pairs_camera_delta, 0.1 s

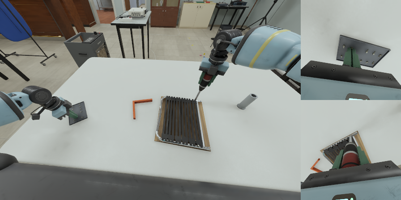R 296 -95 547, -2 67 74, 91 32 -27, 37. L -446 95 591, 15 56 81, -56 -63 54, 2. Base. Head 5 50. Camera 529, 0 -65 -76

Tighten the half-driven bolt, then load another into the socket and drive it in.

R: position x=+0 y=+2 z=+2 rotation rx=-0.1 ry=-0.1 rz=+0.1 grip=-12 | L: position x=+0 y=+0 z=+0 rotation rx=+0.0 ry=+0.0 rz=+0.0 grip=-2 | base forward=+0 left=+0 turn_left=+0.0
